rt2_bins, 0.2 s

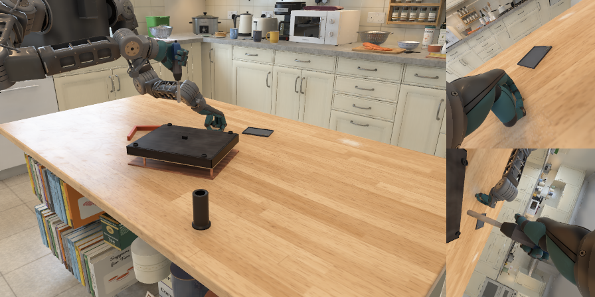R 568 -42 321, 86 40 -31, -43 90 -3, 0, tips 64 97 78, 21 35 78, 6 29 63, -11 32 65. L 532 200 -6, 14 -5 -99, -48 -87 -3, 0, tips 18 -41 104, 19 -54 106, 6 -44 66, -10 -42 59. Base. Camera 1170 -1087 521, -40 84 -38, 90 43 -1

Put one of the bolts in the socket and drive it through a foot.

0 128 128 128 128 128 128 255 128 128 128 128 128 128 128 128 128 128 128 128 128 128 127 128 128 128 254 128 128 128 128 128 128 128 128 128 128 128 128 128 128 128
